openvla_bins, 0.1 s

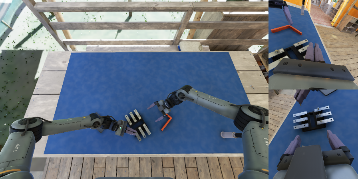R 141 181 787, -64 60 48, -50 -80 33, 94. L 0 296 730, 90 40 18, -27 84 -47, 7. Base. Head 0 68. Camera 905, 0 -37 -93

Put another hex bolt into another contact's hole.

128 128 128 128 128 128 255 130 131 133 134 133 129 17 128 128 128 128 128
